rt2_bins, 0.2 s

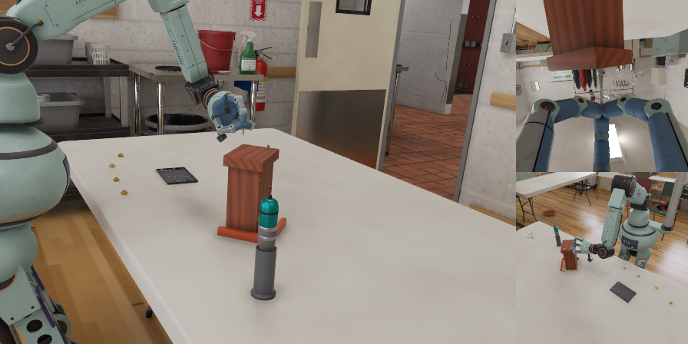R 497 -199 243, 2 -98 -20, 82 -10 56, 0, tips 0 -8 132, 8 4 132, -7 4 132. Base. Camera -101 -1245 494, 50 81 -29, 86 -51 6

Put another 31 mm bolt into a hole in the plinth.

0 130 112 130 113 138 131 255 128 128 128 128 128 128 128 128 128 128 128 128
